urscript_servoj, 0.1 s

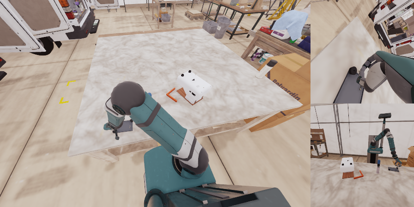R joints -53 42 116 -14 -29, 381 420 40, 25 -15 -96, 25 97 -8, 0, tips 18 41 106, 19 54 107, 7 45 63. Torso joints 617. Base. Camera 13 161 800, 59 -10 -80, -17 -99 0
servoj([-0.9235, 0.7346, 2.0216, -0.2379, -0.5013])
rq_move(255)
set_thumb([0.018, 0.041, 0.106])
set_index([0.019, 0.054, 0.107])
set_middle([0.007, 0.045, 0.063])
set_torso([0.617])
set_base([0.000, 0.000, 0.0000])

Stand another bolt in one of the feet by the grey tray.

servoj([-0.9180, 0.7426, 2.0496, -0.3237, -0.4166])
set_thumb([0.019, 0.044, 0.104])
set_index([0.019, 0.051, 0.106])
set_base([0.000, 0.000, -0.0001])
